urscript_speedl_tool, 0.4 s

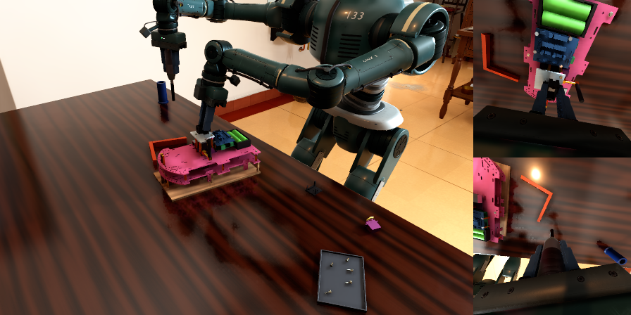R -220 381 1222, 0 100 -1, -85 0 53, 31. L -93 465 967, -22 97 -12, 50 0 -87, 18. Base. Camera 634, 0 51 86, 100 0 0

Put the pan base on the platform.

speedl(in_tool([0.000, 0.000, 0.000, 0.00, 0.00, 0.00]), a=5) # right
rq_move(254) # right
speedl(in_tool([0.006, 0.000, 0.015, -0.01, -0.03, 0.00]), a=5) # left
rq_move(254) # left
set_base([0.000, 0.000, 0.000])
